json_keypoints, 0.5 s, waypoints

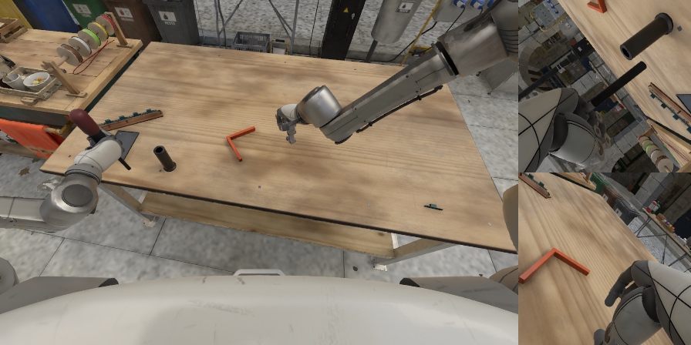R 620 -88 133, 0 0 -100, 92 39 0, 21, tips 15 25 122, 17 77 123, 6 47 80, -11 43 72. L 513 458 240, 70 71 -7, -70 70 12, 0, tips 23 -68 113, 22 -45 68, 6 -43 69, -11 -41 63. Base. Head 0 58. Camera 124 1 681, 53 0 -85, 0 -100 0
{"right": {"points": [620.1, -88.2, 253.1, 601.0, -96.3, 133.1, 638.8, -80.5, 133.0], "thumb": [15.5, 24.8, 121.9], "index": [17.4, 77.0, 123.1], "middle": [6.4, 46.8, 79.9], "ring": [-10.6, 43.2, 71.6]}, "left": {"points": [429.1, 373.0, 247.8, 506.2, 465.3, 240.9, 520.2, 451.2, 238.5], "thumb": [23.4, -68.3, 112.5], "index": [22.3, -45.2, 68.3], "middle": [5.9, -43.3, 68.9], "ring": [-10.6, -40.6, 62.9]}, "base": [0.0, 0.0, 0.000], "head": [0.000, 1.013]}

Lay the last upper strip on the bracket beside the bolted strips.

{"right": {"points": [620.0, -87.9, 253.2, 601.0, -95.9, 133.2, 638.6, -80.2, 133.2], "thumb": [15.5, 24.2, 121.7], "middle": [6.4, 46.8, 80.0], "ring": [-10.6, 43.2, 71.7]}, "left": {"points": [429.0, 373.4, 248.8, 506.1, 465.6, 241.1, 520.1, 451.5, 238.7], "thumb": [24.4, -70.9, 110.8], "index": [22.1, -45.0, 66.6], "middle": [5.5, -50.3, 64.9], "ring": [-10.6, -43.6, 59.9]}, "base": [-44.3, -136.0, 0.000]}
